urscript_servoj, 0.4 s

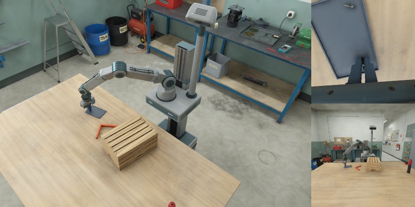R joints 29 61 -23 75 27 48 27, 516 -422 17, 0 0 -100, 100 5 0, 6. Torso joints 506. Base. Camera 1187 840 1351, -56 -47 -68, -66 75 2
servoj([0.5129, 1.0729, -0.4034, 1.3173, 0.4779, 0.8465, 0.4774])
rq_move(241)
set_torso([0.506])
set_base([0.000, 0.000, 0.0000])

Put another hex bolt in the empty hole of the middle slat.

servoj([0.4857, 0.9870, -0.4101, 1.3143, 0.4529, 0.9880, 0.5058])
rq_move(255)
